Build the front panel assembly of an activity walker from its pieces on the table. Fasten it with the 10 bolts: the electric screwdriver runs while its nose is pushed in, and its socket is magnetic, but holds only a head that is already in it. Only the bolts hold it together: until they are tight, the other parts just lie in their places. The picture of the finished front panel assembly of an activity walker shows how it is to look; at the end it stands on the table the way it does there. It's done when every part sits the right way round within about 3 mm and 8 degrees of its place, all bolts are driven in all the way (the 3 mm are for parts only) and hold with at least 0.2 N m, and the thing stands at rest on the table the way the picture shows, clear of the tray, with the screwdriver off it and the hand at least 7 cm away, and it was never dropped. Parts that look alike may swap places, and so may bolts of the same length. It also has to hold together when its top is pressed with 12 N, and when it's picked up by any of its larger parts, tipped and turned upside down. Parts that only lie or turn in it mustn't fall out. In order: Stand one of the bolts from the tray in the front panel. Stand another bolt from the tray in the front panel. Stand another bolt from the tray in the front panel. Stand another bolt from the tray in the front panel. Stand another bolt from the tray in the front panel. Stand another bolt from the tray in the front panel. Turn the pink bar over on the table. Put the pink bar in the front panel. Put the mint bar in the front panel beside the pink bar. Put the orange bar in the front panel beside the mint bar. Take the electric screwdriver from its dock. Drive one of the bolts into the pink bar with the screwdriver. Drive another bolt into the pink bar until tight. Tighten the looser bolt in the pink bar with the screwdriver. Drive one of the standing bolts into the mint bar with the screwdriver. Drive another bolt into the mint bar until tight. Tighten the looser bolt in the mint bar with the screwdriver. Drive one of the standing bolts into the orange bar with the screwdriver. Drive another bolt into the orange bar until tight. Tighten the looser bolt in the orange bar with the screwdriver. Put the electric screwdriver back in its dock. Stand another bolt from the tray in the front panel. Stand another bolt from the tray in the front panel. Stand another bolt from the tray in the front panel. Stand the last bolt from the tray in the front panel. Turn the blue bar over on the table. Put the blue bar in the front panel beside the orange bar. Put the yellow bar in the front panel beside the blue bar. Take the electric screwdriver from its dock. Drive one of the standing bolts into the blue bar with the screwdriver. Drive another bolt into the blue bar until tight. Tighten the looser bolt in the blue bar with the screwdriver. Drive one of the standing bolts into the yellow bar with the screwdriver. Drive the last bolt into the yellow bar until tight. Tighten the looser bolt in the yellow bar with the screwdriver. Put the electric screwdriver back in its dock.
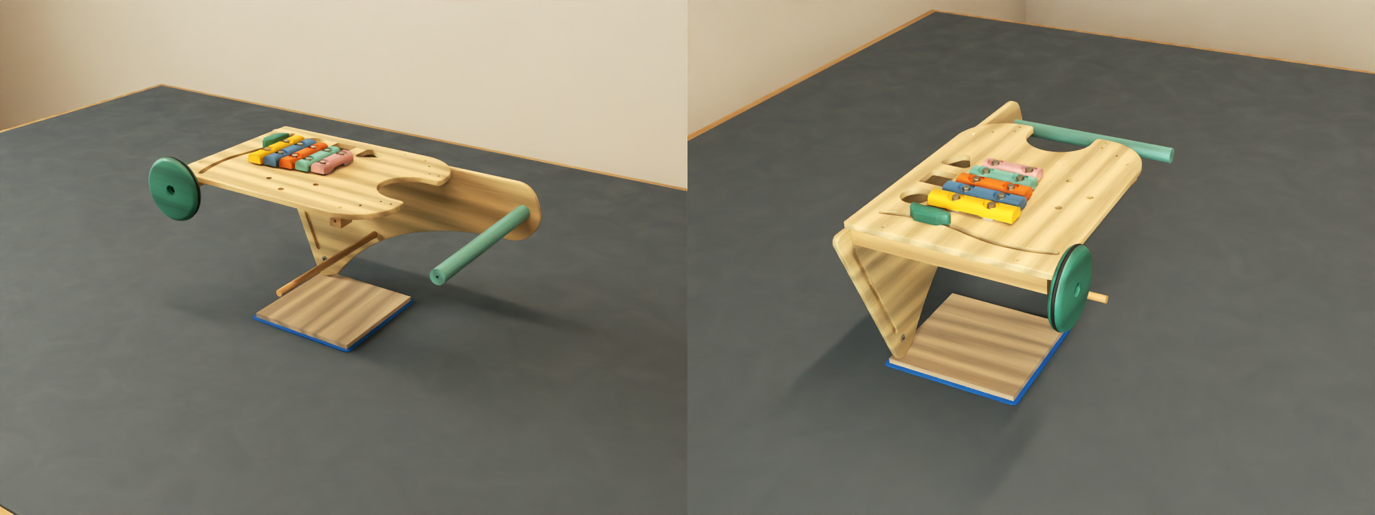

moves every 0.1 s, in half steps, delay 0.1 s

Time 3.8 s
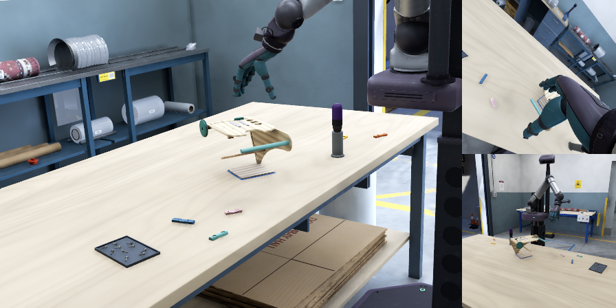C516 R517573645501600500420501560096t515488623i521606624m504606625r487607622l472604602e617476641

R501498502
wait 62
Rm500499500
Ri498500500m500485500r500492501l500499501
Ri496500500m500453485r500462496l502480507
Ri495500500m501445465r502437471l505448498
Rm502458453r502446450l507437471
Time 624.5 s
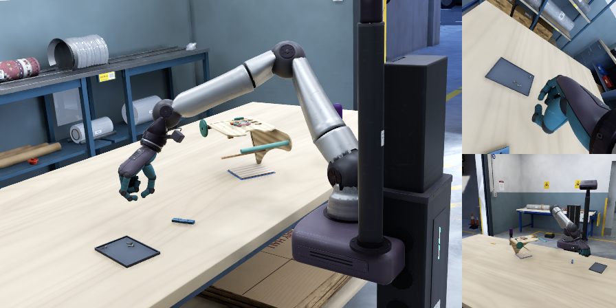C516 R437633606502600500419501441002t517534606i518559608m507543574r490540566l478539559e541552643

R463560419500460500500
R474556438499468503500
R486552464498478501500
R495540484498486501500
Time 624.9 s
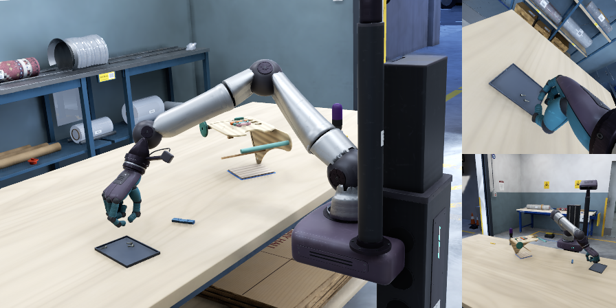C516 R430644593502600500435501424002t517534606i518559608m507543574r490540566l478539559e526563644

R499526496
hold
R502502499501500502500
hold
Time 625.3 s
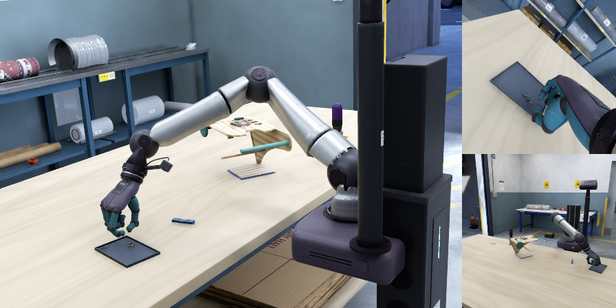C516 R430648592502600500438501421002t517534606i518559608m507543574r490540566l478539559e522567645

hold
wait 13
R503502501500496500500
R503506498500492500500
R504510495500488500500
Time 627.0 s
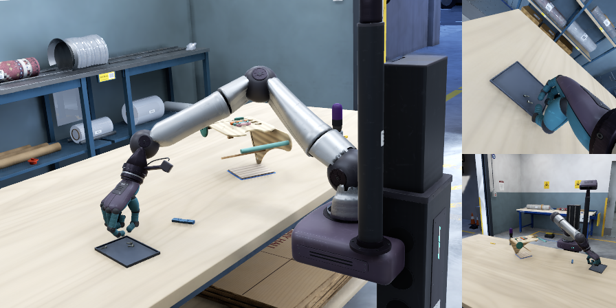C516 R430648592501600500438501421002t517534606i518559608m507543574r490540566l478539559e522567645

R504510495500488500500
R504512495500488500500
R504510495500488500500e491524511
R506512494500488500500
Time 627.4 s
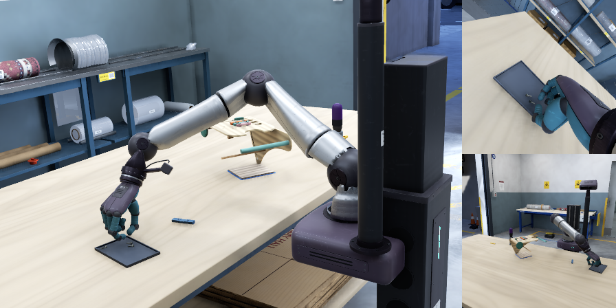C516 R430650591501600500444501417002t517534606i518559608m507543574r490540566l478539559e520570646

R504510495500488500500
R504510495498488501500
R504510495498490501500
R503510498
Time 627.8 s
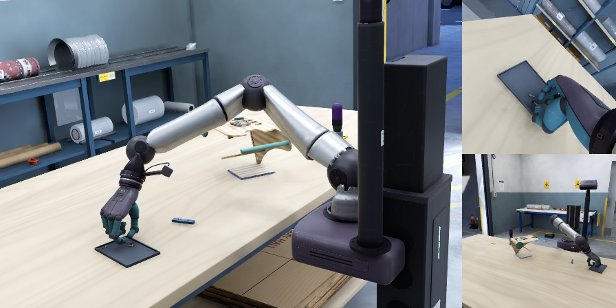C516 R430652590501600500450501413002t517534606i518559608m507543574r490540566l478539559e519574648

R502506499
R502506499
R503504501
R503504501
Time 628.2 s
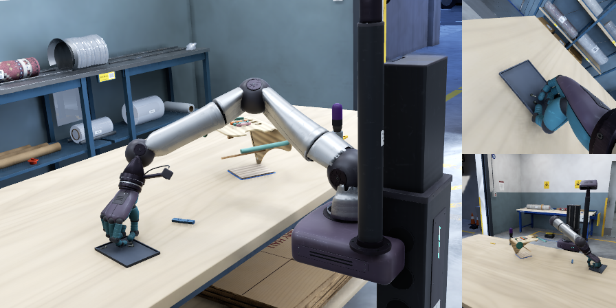C516 R430654589501600500452500412002t517534606i518559608m507543574r490540566l478539559e518575648

R503504501
R503506501
R503498501
Rt501499501
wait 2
Rt500499501
hold
Rt500502501i500496500
Rt500504500i500495500
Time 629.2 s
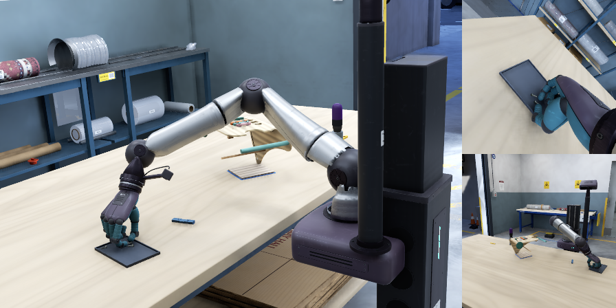C516 R430654589501600500453500412002t518535606i518559608m507543574r490540566l478539559e518575648

R502500499t500504500i501495500
Rt500503500i501495500
R502500499i501496500
Rt500503500i500497500
